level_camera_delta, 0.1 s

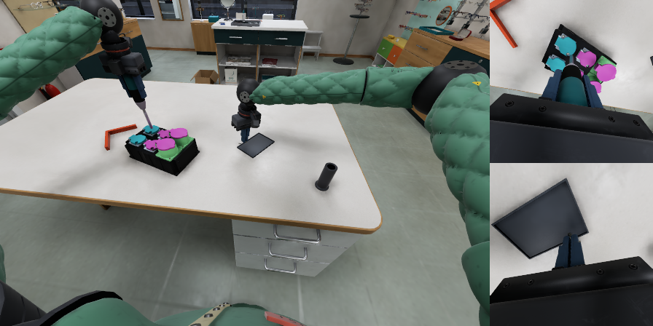R 1 486 616, -7 100 1, -84 -5 -55, 2. L -369 278 599, -1 100 0, 99 1 -12, 36. Base. Camera 525, 0 72 70, 100 0 0

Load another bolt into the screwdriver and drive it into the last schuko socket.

R499484501500525514501 L537473506500500500494
